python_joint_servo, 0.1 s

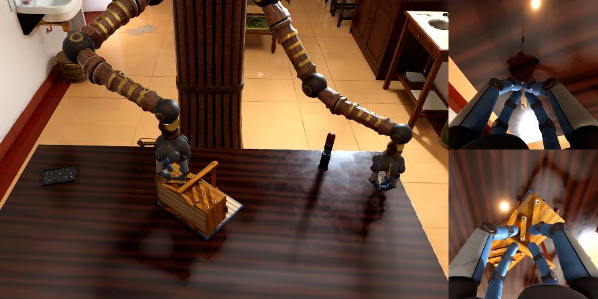R joints 33 82 -103 92 82 -75 -74, 709 -111 975, -1 3 -100, -70 72 3, 39, tips 0 -29 179, 30 0 179, 0 29 179, -30 0 179. L joints 49 38 -7 55 5 -91 68, 591 756 790, 1 0 -100, 37 -93 0, 10, tips 0 13 177, 16 -2 178, 1 -16 177, -17 2 177. Torso joints 456. Base. Camera 1720 48 1982, -75 2 -66, 1 100 2
right.servo_j([0.583, 1.424, -1.802, 1.602, 1.431, -1.318, -1.291])
right.gripper.move(0.039)
right.move_thumb(0.000, -0.029, 0.179)
right.move_index(0.030, 0.000, 0.179)
right.move_middle(0.000, 0.029, 0.179)
right.move_ring(-0.030, 0.000, 0.179)
left.servo_j([0.859, 0.655, -0.129, 0.955, 0.087, -1.596, 1.193])
left.gripper.move(0.010)
left.move_thumb(0.000, 0.013, 0.177)
left.move_index(0.016, -0.002, 0.178)
left.move_middle(0.001, -0.016, 0.177)
left.move_ring(-0.017, 0.002, 0.177)
torso.move(0.456)
base.move(0.000, 0.000, 0.000)

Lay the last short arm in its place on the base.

right.servo_j([0.585, 1.401, -1.751, 1.586, 1.467, -1.309, -1.213])
right.gripper.move(0.030)
right.move_thumb(0.000, -0.024, 0.179)
right.move_index(0.025, 0.000, 0.179)
right.move_middle(0.000, 0.025, 0.179)
right.move_ring(-0.024, 0.000, 0.179)
left.servo_j([0.853, 0.648, -0.121, 1.033, 0.121, -1.694, 1.151])
left.gripper.move(0.000)
left.move_thumb(0.000, 0.010, 0.175)
left.move_index(0.009, 0.000, 0.174)
left.move_middle(0.000, -0.010, 0.174)
left.move_ring(-0.011, 0.000, 0.174)
